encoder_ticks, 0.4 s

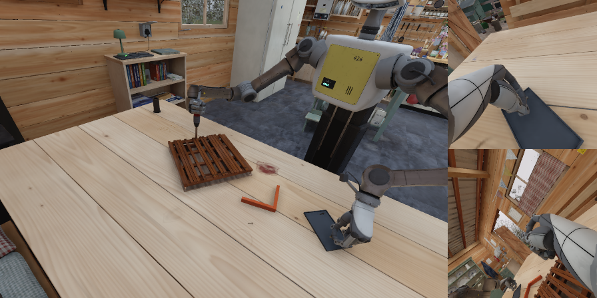R joints 30 32 3 64 135 -79 -5, 657 -250 233, -34 93 15, 91 28 30, 0, tips 25 84 119, 25 83 98, 6 40 69, -12 34 65. L joints 27 73 -66 118 15 -63 130, 553 391 26, 18 -27 -95, -66 -75 9, 0, tips 19 -45 122, 20 -57 123, 7 -48 69, -11 -46 62. Torso joints 730. Base. Camera 1104 475 605, -50 -65 -57, -83 55 9
2390,2416,2085,2771,3589,1148,1995,0,25,84,119,25,83,98,6,40,69,-12,34,65,2350,2877,1292,3389,2219,1331,3533,0,19,-45,122,20,-57,123,7,-48,69,-11,-46,62,730,0,0,2048

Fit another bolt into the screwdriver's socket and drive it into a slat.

2387,2414,2087,2775,3595,1153,2008,0,28,96,109,25,77,96,6,41,66,-12,37,61,2351,2879,1299,3396,2221,1333,3537,0,17,-50,120,20,-53,121,7,-48,70,-11,-46,62,729,0,0,2048
